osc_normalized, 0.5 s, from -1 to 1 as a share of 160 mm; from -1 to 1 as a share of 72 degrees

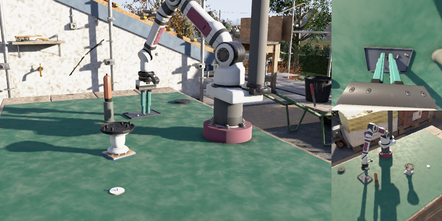R 191 -372 24, 1 -7 -100, 99 12 0, 11. Camera 615 1044 391, -33 -91 -24, -94 34 -1

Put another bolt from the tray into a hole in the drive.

[0.000, 0.000, -0.045, 0.000, 0.000, 0.030, 0.73]
